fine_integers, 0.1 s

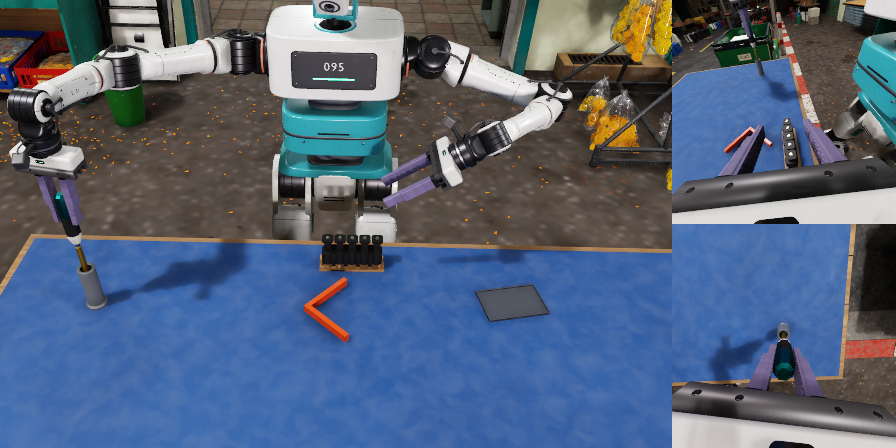R 536 -537 260, 0 0 -100, -18 -98 0, 30. L 374 137 234, 3 -84 -55, -100 -3 0, 72. Base. Camera 1529 54 1082, -77 -2 -64, -4 100 1
53602,-53736,26035,31260,-2765,-67,2969,37403,13650,23387,16491,-15998,8953,7177,0,0,0

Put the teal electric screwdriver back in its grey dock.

53625,-53558,23398,31283,-2763,-41,45,37379,13665,23387,16471,-16037,8944,7177,2,0,-1
